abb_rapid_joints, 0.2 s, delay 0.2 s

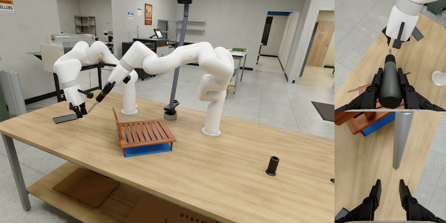R joints 108 -48 -95 109 -33 70 -81, 556 -307 182, -8 29 -95, 97 26 0, 39. L joints -22 34 79 98 -23 38 -2, 519 -139 344, 17 -62 -77, -87 -47 18, 31. Camera 1315 540 646, -85 -37 -38, -42 91 5
T_ROB_R: MoveAbsJ [107.6,-47.7,-94.7,109.5,-32.6,70.0,-81.2], vmax, fine, tool0;
T_ROB_R: g_MoveTo 38.9;
T_ROB_L: MoveAbsJ [-22.5,34.2,78.5,98.4,-22.7,38.1,-2.0], vmax, fine, tool0;
T_ROB_L: g_MoveTo 31.5;

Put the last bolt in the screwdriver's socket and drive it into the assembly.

T_ROB_R: MoveAbsJ [91.9,-41.8,-84.4,119.2,-33.3,70.4,-82.4], vmax, fine, tool0;
T_ROB_R: g_MoveTo 39.4;
T_ROB_L: MoveAbsJ [-36.9,26.4,91.2,99.1,-18.4,49.1,0.9], vmax, fine, tool0;
T_ROB_L: g_MoveTo 0.0;
